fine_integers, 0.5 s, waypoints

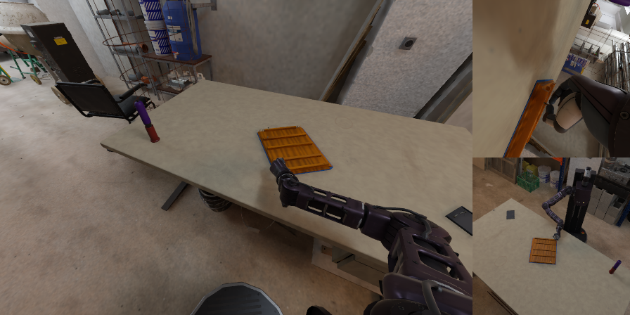R 560 -250 35, 61 -68 -41, 74 68 -1, 0, tips 15 32 89, 16 47 91, 5 37 56, -9 35 50, -18 34 45. Base. Head -5 45. Camera 131 -10 546, 70 -6 -71, -9 -100 0
55965,-24988,3514,8067,18652,-5430,0,1510,3189,8937,1570,4724,9085,510,3679,5603,-877,3514,5007,-1796,3444,4520,0,0,0,-909,7938

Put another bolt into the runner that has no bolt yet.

55973,-24980,3532,8066,18651,-5427,440,1410,2689,9037,1528,5218,9192,509,3671,6157,-877,3414,5407,-1791,3259,4980,-12,24,4,-916,7937
